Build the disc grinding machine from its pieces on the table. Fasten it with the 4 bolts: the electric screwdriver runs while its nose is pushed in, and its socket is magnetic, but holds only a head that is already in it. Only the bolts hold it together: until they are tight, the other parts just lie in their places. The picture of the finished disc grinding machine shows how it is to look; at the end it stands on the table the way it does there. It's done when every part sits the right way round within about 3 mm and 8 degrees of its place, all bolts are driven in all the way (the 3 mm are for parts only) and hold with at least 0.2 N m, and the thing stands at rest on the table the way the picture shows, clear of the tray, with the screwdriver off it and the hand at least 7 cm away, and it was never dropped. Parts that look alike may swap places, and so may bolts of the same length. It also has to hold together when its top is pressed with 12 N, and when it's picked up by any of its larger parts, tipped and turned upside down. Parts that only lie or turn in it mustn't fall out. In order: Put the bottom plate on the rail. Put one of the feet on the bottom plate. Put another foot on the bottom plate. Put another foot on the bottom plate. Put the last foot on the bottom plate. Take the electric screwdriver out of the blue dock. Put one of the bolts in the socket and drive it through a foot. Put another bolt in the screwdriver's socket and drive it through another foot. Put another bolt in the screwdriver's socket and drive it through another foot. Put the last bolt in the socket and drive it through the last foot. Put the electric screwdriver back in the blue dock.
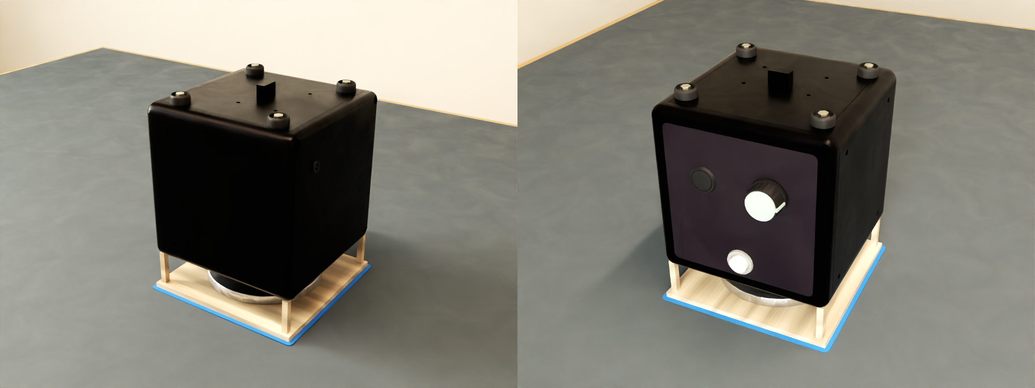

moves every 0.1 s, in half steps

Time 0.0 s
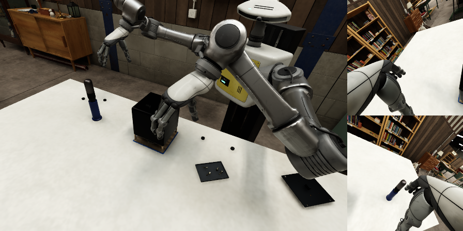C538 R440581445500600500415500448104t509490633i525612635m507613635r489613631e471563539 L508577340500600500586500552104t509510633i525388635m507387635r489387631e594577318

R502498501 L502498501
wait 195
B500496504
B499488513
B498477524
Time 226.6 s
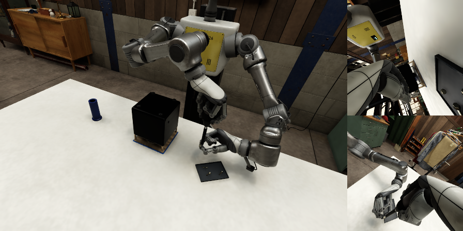C538 R536590364501600499587498450027t515527634i526570636m506570636r488547560e465567443 L536630365405527485517504402000t519455622i520443623m507452570r489454562e635624418

Rt498529490
Rt497529490
Rt497529490
Rt497529490
Rt497529490
Rt497529490
Rt497529490
Rt497529490
Rt497529490
Rt497529490
Rt497529490
Rt497529490
Rt497529490
Rt497529490
Rt497529490
Rt497529490
Rt497529490
Rt497529490
Rt497529490
R499496504t497529490
R498498506t497529490
R495502509500498500500t497529490
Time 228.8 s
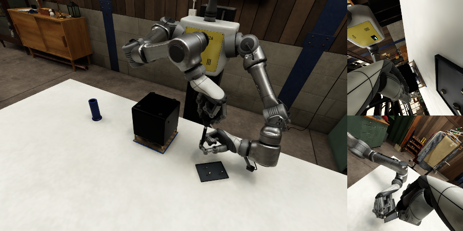C538 R536590365501600499587498450027t515527634i526570636m506570636r488547560e465567443 L536630365405527485517504402000t519455622i519443623m507452570r489454562e635624418

R494504511500496500500t497529490
R494504511t497529490
R495504507t497529490 L499496502
R497502503t497529490
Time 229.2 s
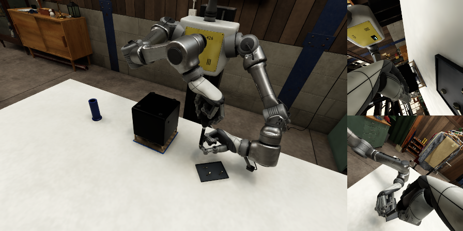C538 R535592366501600499587499452027t515527634i526570636m506570636r488547560e463569444 L536629365405527485517504402000t519455622i519443623m507452570r489454562e635624418

Rt497529490
Rt497529490
Rt497529490
Rt497529490
Rt497529490
Rt497529490
Rt497529490
Rt497529490
Rt497529490
Rt497529490
Rt497529490
Rt497529490
Rt497529490
Rt497529490
Rt497529490
Rt497529490
Rt497529490
Rt497529490
Rt497529490
Rt497529490
Rt497529490
Rt497529490
Rt497529490
Rt497529490
Rt497529490
Rt497529490
Rt497529490
R501498503t497529490
R501500503t497529490
R499500504t497529490
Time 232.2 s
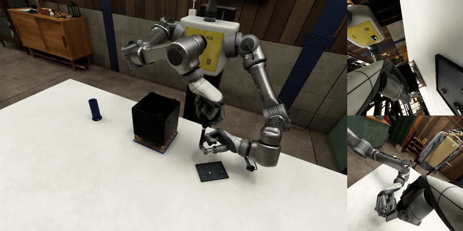C538 R536593365501600499587499452027t515527634i526570636m506570636r488547560e463569443 L536629365405527485517504402000t519455622i519443623m507452570r489454562e635623418

R497500503t497529490
R497500503t497529490
Rt497529490
Rt496529490
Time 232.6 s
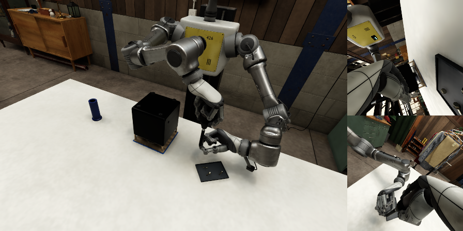C538 R535594365501600499587499452027t515527634i526570636m506570636r488547560e463570444 L536629365405527485517504402000t519455622i519443623m507452570r489454562e635623418

Rt496529490
R500496504t496529490
Rt496529490
R500496504500504500500t496529490
R500496506500508500500t496529490
R498496506498512499500t496529490 Lt500495498
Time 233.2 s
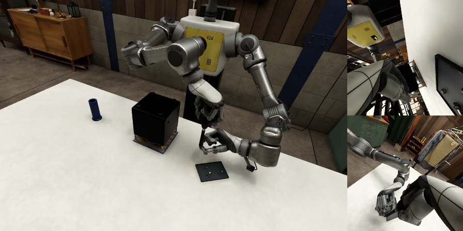C538 R536594366501600499586499449027t515527634i526570636m506570636r488547560e463570444 L536629365405527485517504402000t519455622i519443623m507452570r489454562e635623418

R497496503498512499500t496529490
R497496501500508500500t496529490 Lt500495498
Rt496529490 Lt500495498
R502496501500498500500t496529490 Lt500495498
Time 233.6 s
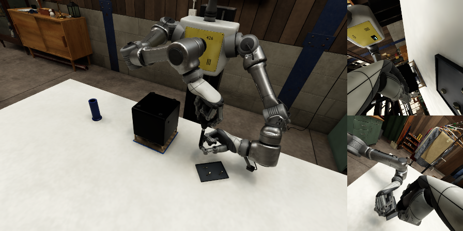C538 R535594365501600499583498444027t515527634i526570636m506570636r488547560e462571444 L536629365405527485517504402000t519455622i519443624m507452570r489454562e635623418

R501496503500492500500t496529490 Lt500495498
R500496504500488500500t496529490 Lt500496498
R500496506498488499500t496529490 Li501504498
R500496506498488499500t496529490
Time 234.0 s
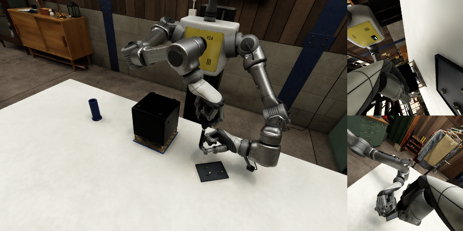C538 R536594365501600499587498450027t515527634i526570636m506570636r488547560e463570444 L536629365405527485517504402000t519455622i520443624m507452570r489454562e635623418

R498496506500486500500t496529490
R497496503500486500500t496529490
R497496503500488500500t496529490
R499496504500490500500t496529490
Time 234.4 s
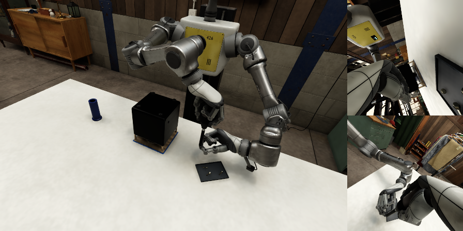C538 R535594366501600499591499459027t515527634i526570636m506570636r488547560e464570443 L536629365405527485517504402000t519455622i520443624m507452570r489454562e635624418

R499496502500496500500t496529490
R499496502500504500500t496529490
R500496504500510500500t496529490
R500494506500510500500t496529490
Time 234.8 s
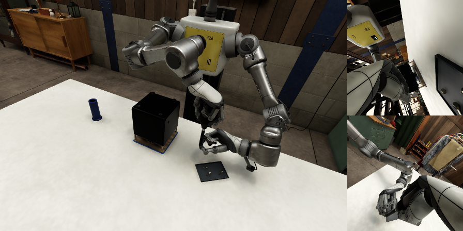C538 R535594366501600499591499458027t515527634i526570636m506570636r488547560e464570443 L536629365405527485517504402000t519455622i520443623m507452570r489454562e635624418

R499490504500506500500t496529490
R499484502t496529490 Lt500495498
R499474502t496529490 Lt500495498
R499466504t496529490 Lt500495498
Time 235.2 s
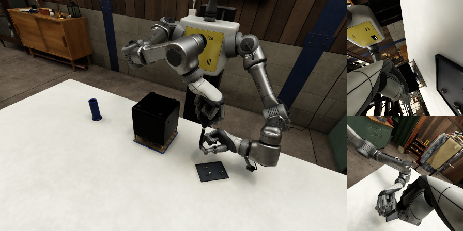C538 R535592365501600499589499455027t515527634i526570636m506570636r488547560e464569443 L536629365405527485517504402000t519455623i520443624m507452570r489454562e635623418

R499464504t496529490 Lt500495498
R498470506t496529490 L499498504t500496498
R499482504t496529490
Rt496529490
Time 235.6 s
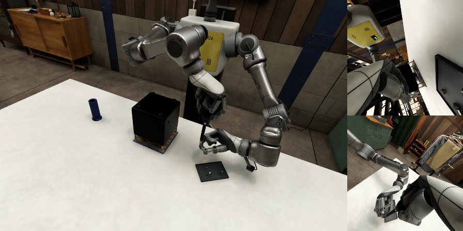C538 R535586366501600499589499455027t515527634i526570636m506570636r488547560e465565443 L536629365405527485517504402000t519454622i520444623m507452570r489454562e635624418

R499496504t496529490 Lt500496499
Rt496529490
Rt496529490
Rt496529490 Li500504499
Rt496529490 Li500504498
Rt496529490 Lt500496498
Rt496529490
Rt496529490 Li501504498
Rt496529490 Lt500496499
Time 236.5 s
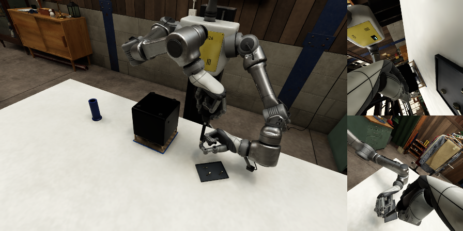C538 R535586366501600499589499455027t515527634i526570636m506570636r488547560e465565443 L536629365405527485517504402000t519453622i520444623m507452570r489454562e635624418

Rt496529490 Lt500496499
Rt496529490
Rt496529490
Rt496529490
Rt496529490
Rt496529490
Rt496529490
Rt496529490
Rt496529490
Rt496529490
Rt496529490
Rt496529490
